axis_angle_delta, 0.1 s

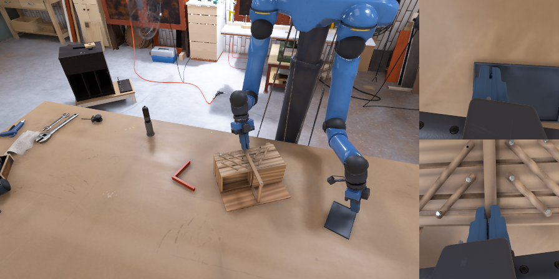R 561 -6 152, 24 37 -90, 84 -54 0, 6. L 520 497 42, 3 32 -95, 100 -10 0, 2. Base. Camera 1336 359 948, -60 -44 -67, -58 81 -1

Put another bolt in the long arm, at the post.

right position: 0.0 0.0 -0.2; rotation: 0.32 0.38 -0.87 0.1; gripper: 0.0
left position: 0.0 0.0 0.5; rotation: -0.21 0.96 -0.16 0.1; gripper: 0.0
base: 0.0 0.0 0.0
